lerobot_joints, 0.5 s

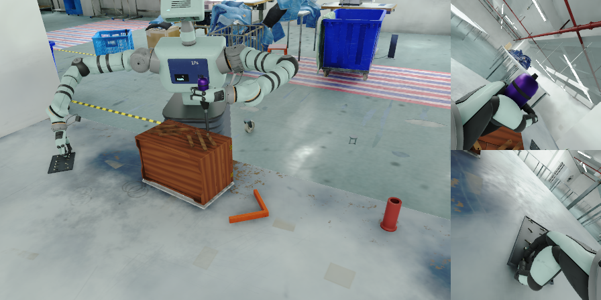R joints 10 88 -23 90 114 -38 -4, 455 -498 3, -9 13 -99, 99 16 -7, 4, tips 15 27 90, 15 51 92, 6 36 62. L joints 86 69 -71 83 0 47 161, 601 121 363, -33 -94 4, -94 33 0, 0, tips 14 -26 104, 16 -32 99, 5 -37 70. Torso joints 181. Base. Camera 1683 390 750, -86 -13 -49, -13 99 -4
{"right_j1.pos": 9.8, "right_j2.pos": 88.2, "right_j3.pos": -22.7, "right_j4.pos": 90.4, "right_j5.pos": 114.3, "right_j6.pos": -38.4, "right_j7.pos": -3.6, "right_grip.pos": 5, "right_thumb_x.pos": 14.8, "right_thumb_y.pos": 27.4, "right_thumb_z.pos": 89.8, "right_index_x.pos": 15.0, "right_index_y.pos": 51.0, "right_index_z.pos": 91.5, "right_middle_x.pos": 5.5, "right_middle_y.pos": 36.4, "right_middle_z.pos": 62.4, "left_j1.pos": 86.4, "left_j2.pos": 69.4, "left_j3.pos": -71.5, "left_j4.pos": 83.2, "left_j5.pos": -0.4, "left_j6.pos": 46.6, "left_j7.pos": 161.0, "left_grip.pos": 0, "left_thumb_x.pos": 13.5, "left_thumb_y.pos": -26.3, "left_thumb_z.pos": 103.5, "left_index_x.pos": 16.3, "left_index_y.pos": -31.7, "left_index_z.pos": 99.1, "left_middle_x.pos": 4.8, "left_middle_y.pos": -36.8, "left_middle_z.pos": 69.9, "t1.pos": 180.9, "forward.pos": 0.0, "left.pos": 0.0, "turn_left.pos": 0.0}

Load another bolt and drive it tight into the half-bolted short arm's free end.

{"right_j1.pos": 9.7, "right_j2.pos": 87.9, "right_j3.pos": -22.8, "right_j4.pos": 90.3, "right_j5.pos": 114.1, "right_j6.pos": -38.3, "right_j7.pos": -3.8, "right_grip.pos": 0, "right_thumb_x.pos": 15.8, "right_thumb_y.pos": 32.4, "right_thumb_z.pos": 88.7, "right_index_x.pos": 16.0, "right_index_y.pos": 46.1, "right_index_z.pos": 89.5, "right_middle_x.pos": 5.6, "right_middle_y.pos": 36.4, "right_middle_z.pos": 57.7, "left_j1.pos": 86.7, "left_j2.pos": 69.5, "left_j3.pos": -71.6, "left_j4.pos": 83.4, "left_j5.pos": -0.6, "left_j6.pos": 46.5, "left_j7.pos": 161.2, "left_grip.pos": 0, "left_thumb_x.pos": 17.4, "left_thumb_y.pos": -46.3, "left_thumb_z.pos": 96.5, "left_index_x.pos": 19.3, "left_index_y.pos": -17.7, "left_index_z.pos": 89.1, "left_middle_x.pos": 5.1, "left_middle_y.pos": -36.3, "left_middle_z.pos": 62.0, "t1.pos": 180.7, "forward.pos": 0.0, "left.pos": -0.1, "turn_left.pos": 0.0}
